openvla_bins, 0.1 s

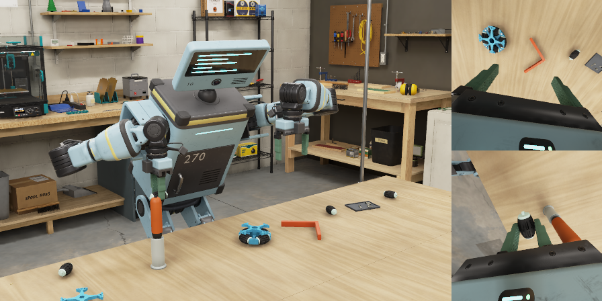R -209 136 1717, 1 97 22, 56 18 -81, 31. L 225 12 1879, 1 97 23, 80 -14 58, 110. Base. Camera 707, -1 -98 -22

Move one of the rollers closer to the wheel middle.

140 138 135 129 136 131 0 128 128 128 128 128 128 255 128 128 128
